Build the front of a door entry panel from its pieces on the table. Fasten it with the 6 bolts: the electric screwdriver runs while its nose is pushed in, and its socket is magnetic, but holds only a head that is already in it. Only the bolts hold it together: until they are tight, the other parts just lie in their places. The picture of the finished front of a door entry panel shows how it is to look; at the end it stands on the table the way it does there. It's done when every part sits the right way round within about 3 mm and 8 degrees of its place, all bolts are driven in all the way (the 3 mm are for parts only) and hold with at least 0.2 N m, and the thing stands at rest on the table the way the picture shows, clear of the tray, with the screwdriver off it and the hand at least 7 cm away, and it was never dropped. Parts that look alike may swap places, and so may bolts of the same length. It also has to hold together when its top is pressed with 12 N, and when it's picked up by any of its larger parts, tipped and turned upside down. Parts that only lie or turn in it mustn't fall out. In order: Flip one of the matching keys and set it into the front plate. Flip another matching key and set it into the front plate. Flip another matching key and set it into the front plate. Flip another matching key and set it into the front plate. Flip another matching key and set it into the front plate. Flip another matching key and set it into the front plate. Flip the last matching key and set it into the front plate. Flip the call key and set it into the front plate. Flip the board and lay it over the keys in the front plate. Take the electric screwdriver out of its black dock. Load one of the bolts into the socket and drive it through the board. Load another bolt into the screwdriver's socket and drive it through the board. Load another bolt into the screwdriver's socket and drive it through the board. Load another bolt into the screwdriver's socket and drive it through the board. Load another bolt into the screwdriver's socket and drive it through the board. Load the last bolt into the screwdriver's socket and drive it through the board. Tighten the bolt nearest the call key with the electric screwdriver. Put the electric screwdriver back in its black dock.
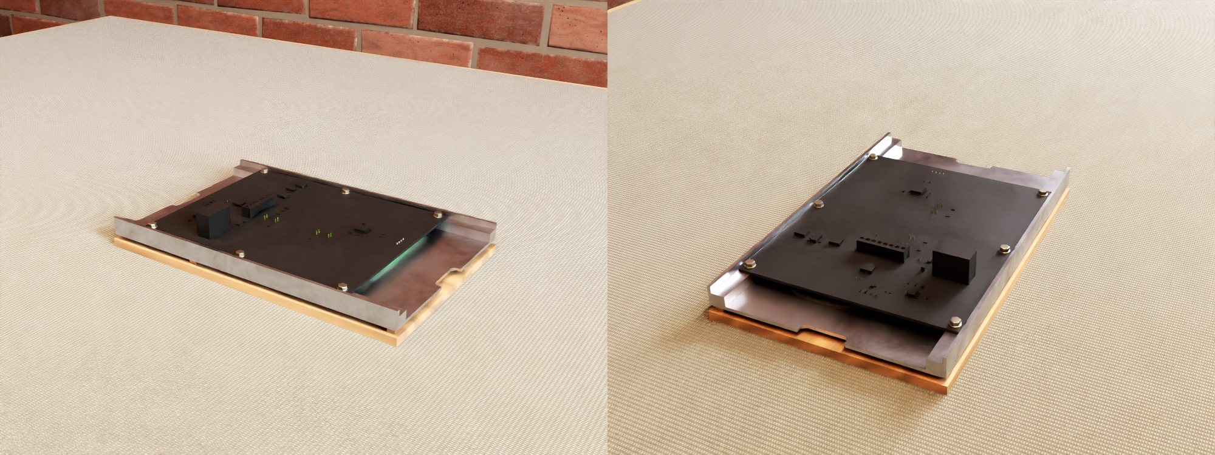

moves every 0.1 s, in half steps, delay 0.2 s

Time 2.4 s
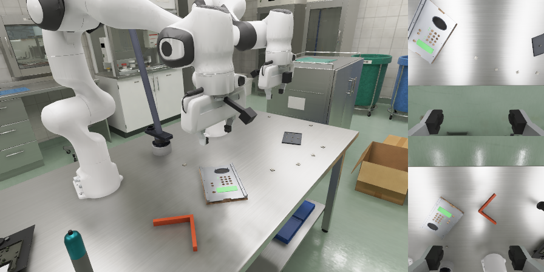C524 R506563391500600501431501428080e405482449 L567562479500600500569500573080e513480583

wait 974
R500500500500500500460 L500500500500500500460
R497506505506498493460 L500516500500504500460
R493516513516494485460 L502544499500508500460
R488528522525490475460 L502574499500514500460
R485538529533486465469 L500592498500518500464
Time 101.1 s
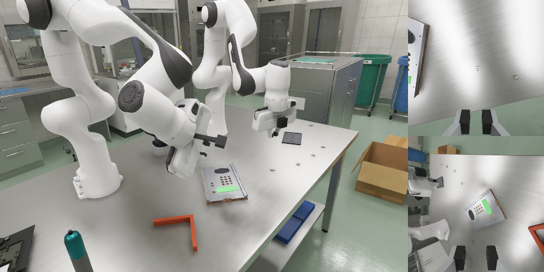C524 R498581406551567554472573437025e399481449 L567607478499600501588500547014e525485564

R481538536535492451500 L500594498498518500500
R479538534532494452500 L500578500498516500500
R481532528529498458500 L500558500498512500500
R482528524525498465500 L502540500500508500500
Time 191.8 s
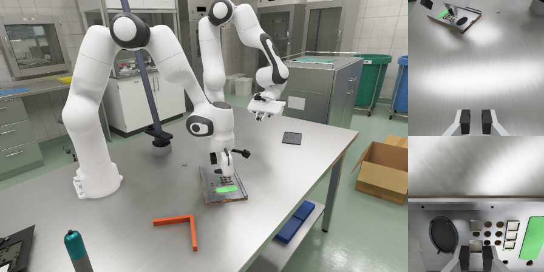C524 R514637463501600501513501401015e439500473 L569614554451569446435512575014e525481585

L543514601504532466500
L543518603504532468500
L543520603506532468500
L543518601506534468500
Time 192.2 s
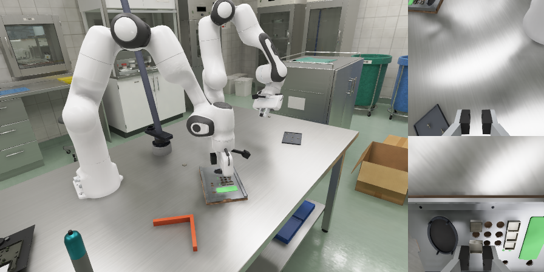C524 R514637463500600501513501401015e440500473 L578617575460580457458526587014e526481589

L546512600508536469500
L543512601509536471500
L543514603509536471500
L541516601511536472500
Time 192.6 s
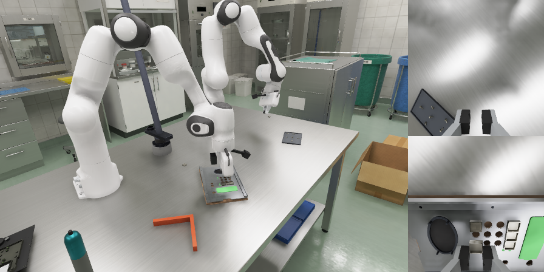C524 R514637463500600501513501401015e440500473 L587620597469590467488530595014e530482593

L541516601512536474500
L542516599512536476500e529514534
L544518599514538477500
L544520599514538477500
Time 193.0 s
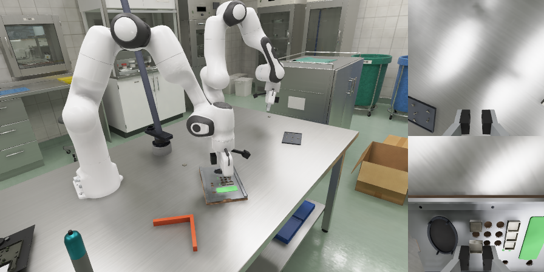C524 R514637463500600501513501401015e440500473 L596623618481596480519524595014e536484599

L539526592515536479500
L529538575514532483500
L521546550512526486500
L512540528509518490500
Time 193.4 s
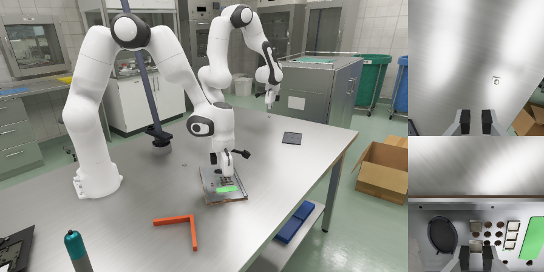C524 R514637463500600501513501401015e440500473 L604628639493599492548510587014e543488607

L508526510506510493500
hold
L502504500
hold
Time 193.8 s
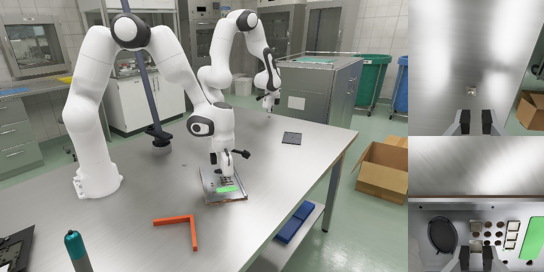C524 R514637463500600501513501401015e440500473 L607635646499600499560501580014e550493612

hold
hold
hold
hold
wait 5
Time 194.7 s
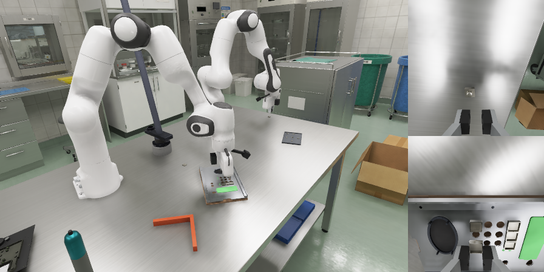C524 R514637463500600501513501401015e440500473 L608636646500600499561501580014e550494613

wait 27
R500504500500500498500 L497508497502498500500
R500514500501500496500 L491520496502494500500
R498518501501500496500 L487530493500494500500
R498514500 L491530494500494500500
R500508498 L493524494500496500500
R500506500 L498514500
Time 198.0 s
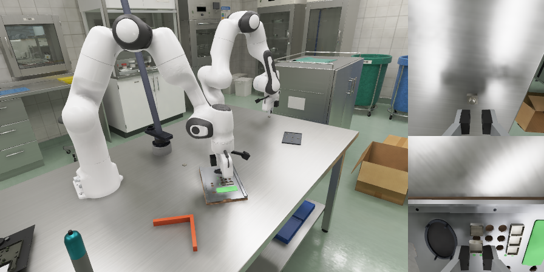C524 R514639463502600501513501401015e441501473 L606639645500600500558500582014e553495613

R500504502 L500508500
R500504502 L502506500
R500504500 L500504500
L500504500500500500486
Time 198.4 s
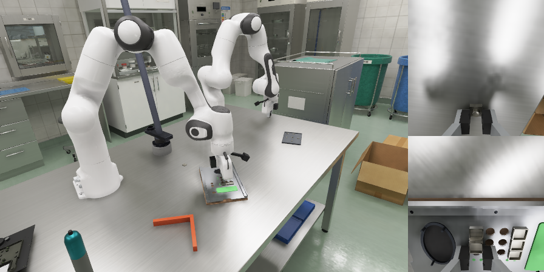C524 R514641463502600501513501401015e442502473 L605643645500600500556500583014e555497615

hold
hold
hold
R502502500
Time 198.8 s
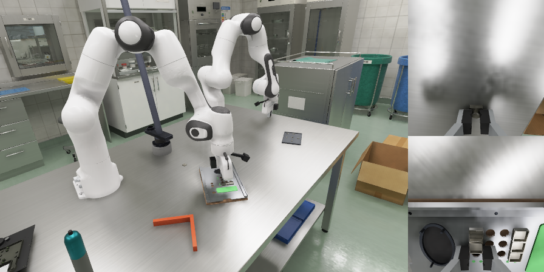C524 R514641463502600501513501401015e442502473 L605644645500600500556500583009e556498615

hold
hold
hold
R500500500
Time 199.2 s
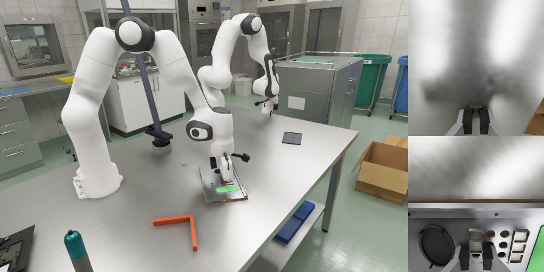C524 R514642463502600501513501401015e442502473 L605644645500600500556500583009e556498615

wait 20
L498496500
L499472498
R500498500 L498444493
L493418478495502503500
R500500500500500500515 L482412456492504508500
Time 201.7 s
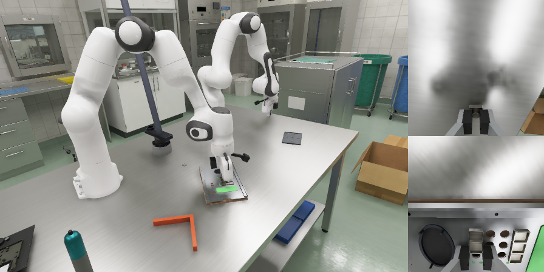C524 R514642463502600501513501401015e442502473 L605640645500600500556500583009e554496614

R500500500500500500510 L476420437489506512500
L469434423484508515500
L465438417482508516500
R500494500 L465436415482508516500
